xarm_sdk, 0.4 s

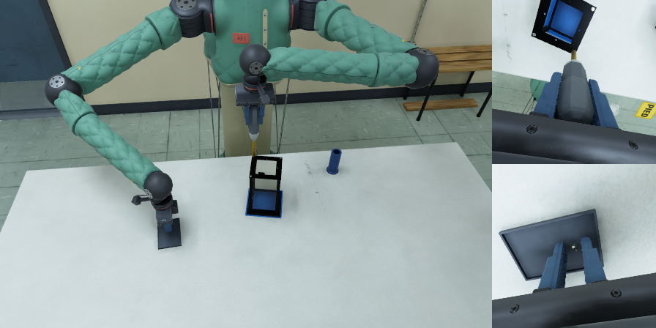R 743 -350 17, 0 0 -100, -100 -9 0, 20. L 606 -41 351, 1 0 -100, 0 -100 0, 32. Base. Camera 1534 -140 1114, -69 5 -72, 8 100 -1
right.set_servo_cartesian([743.0, -350.5, 16.8, -179.9, -0.1, -84.9])
right.set_gripper_position(155)
left.set_servo_cartesian([606.0, -40.9, 350.8, 179.8, -0.7, -0.1])
left.set_gripper_position(248)
base.move(0.0, 0.0, 0.0)

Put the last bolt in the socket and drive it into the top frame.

right.set_servo_cartesian([742.9, -350.8, 32.2, -180.0, 0.0, -84.9])
right.set_gripper_position(333)
left.set_servo_cartesian([605.7, -40.8, 345.6, 179.9, -0.5, -0.1])
left.set_gripper_position(138)
